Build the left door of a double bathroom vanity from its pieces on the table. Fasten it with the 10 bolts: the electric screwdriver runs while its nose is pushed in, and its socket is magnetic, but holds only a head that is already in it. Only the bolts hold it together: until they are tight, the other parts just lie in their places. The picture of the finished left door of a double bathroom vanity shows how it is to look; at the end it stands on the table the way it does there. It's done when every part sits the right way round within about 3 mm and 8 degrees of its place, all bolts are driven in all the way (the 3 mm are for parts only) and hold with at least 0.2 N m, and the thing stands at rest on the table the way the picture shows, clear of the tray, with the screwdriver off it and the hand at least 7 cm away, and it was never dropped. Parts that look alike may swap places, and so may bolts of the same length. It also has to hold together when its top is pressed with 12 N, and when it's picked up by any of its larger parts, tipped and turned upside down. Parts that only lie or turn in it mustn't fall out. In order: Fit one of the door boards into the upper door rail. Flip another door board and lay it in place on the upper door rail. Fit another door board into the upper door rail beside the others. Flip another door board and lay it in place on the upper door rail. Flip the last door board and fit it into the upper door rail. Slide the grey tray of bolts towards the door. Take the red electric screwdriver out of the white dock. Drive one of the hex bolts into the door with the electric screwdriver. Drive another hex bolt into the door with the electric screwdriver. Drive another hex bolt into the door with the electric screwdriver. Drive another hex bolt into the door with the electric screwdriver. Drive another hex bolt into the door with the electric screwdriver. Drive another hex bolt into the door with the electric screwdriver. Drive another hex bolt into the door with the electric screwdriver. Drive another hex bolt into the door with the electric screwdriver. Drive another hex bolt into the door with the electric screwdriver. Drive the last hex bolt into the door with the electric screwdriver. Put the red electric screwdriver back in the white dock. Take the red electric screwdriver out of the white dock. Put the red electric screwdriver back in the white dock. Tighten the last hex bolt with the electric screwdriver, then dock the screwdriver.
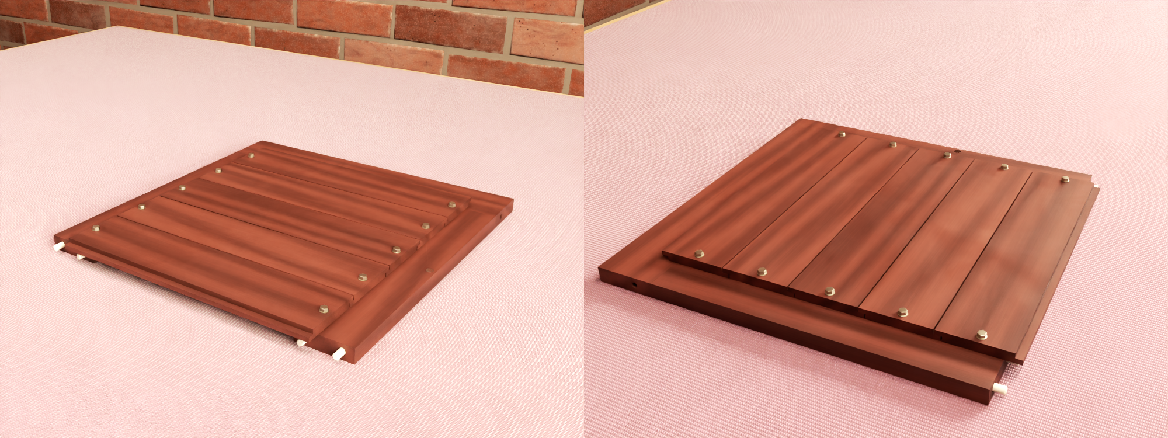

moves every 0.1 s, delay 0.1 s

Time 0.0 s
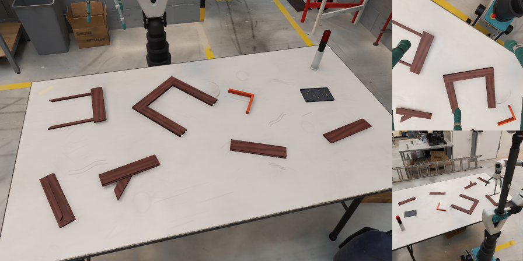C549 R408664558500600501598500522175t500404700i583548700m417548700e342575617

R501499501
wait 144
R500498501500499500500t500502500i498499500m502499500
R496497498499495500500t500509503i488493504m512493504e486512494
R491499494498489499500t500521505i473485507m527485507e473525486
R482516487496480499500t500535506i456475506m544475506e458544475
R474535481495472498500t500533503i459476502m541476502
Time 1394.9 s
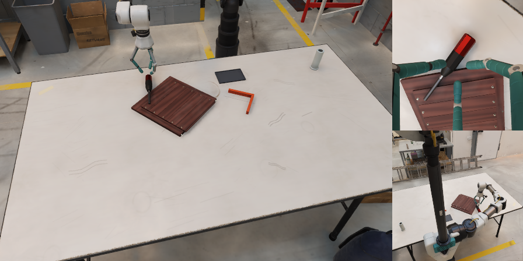C549 R441729549499600501598501519022t500478695i513507693m487508693e429640638

R502517501t500477507i528517510m473516510
hold
hold
Ri502501500
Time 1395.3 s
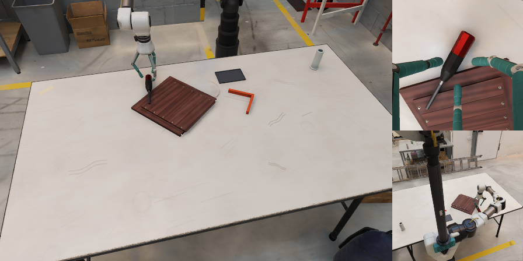C549 R442735549500600500599500511061t500463699i532519700m469518700e430642637

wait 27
R501504501499500500500
R501513500498500500500
R501521500496500500500
R500525499496500500500
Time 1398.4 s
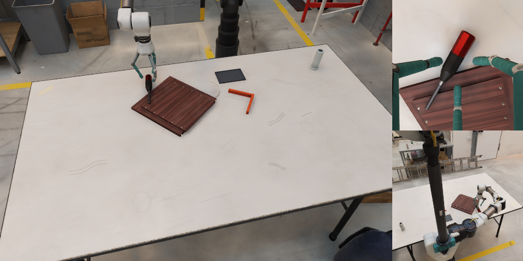C549 R442737549500600500599500512061t500463699i532519700m468518700e430642637

R501522500
R501518501498500500500
R501514501
R501513501
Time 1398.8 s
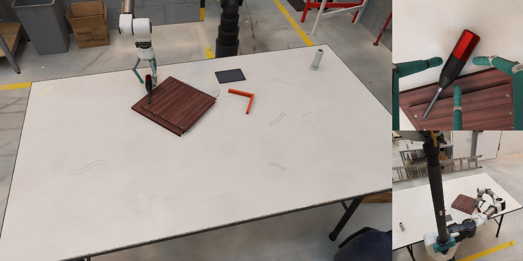C549 R442744548500600496599501512061t500463699i532519700m468518700e430644637

R501509501
R501505501
hold
Ri499500500m501499500
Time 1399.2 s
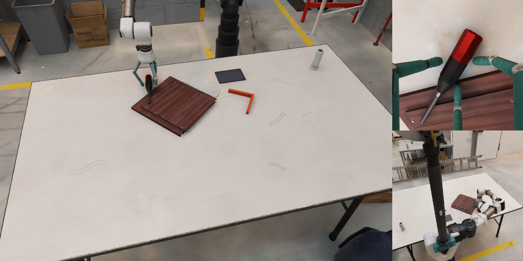C549 R442748548500600496599501512061t500463699i532519700m468518700e430646636

Rt500505500i496497500m504497500
hold
Rt500501500i499499500m501499500
Rt500510498i486492497m515492497
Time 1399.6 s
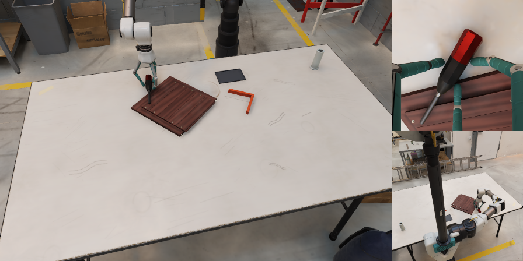C549 R442748548500600496599501512053t500467699i529516700m471516700e430646636

Rt500521494i474485491m527485491
Rt500525493i469483489m531482489
Rt500498501i510504502m489503502
Rt500500502i517504505m482504505
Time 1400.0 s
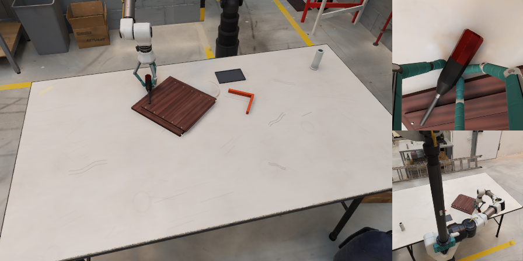C549 R442749548500600496599501512026t500471698i510511695m490511695e430646636

Rt500499501i521505505m478505504
Rt500501501i507502502m491502502
Ri499500500m498501500
Rt500501500i496499499m502500500
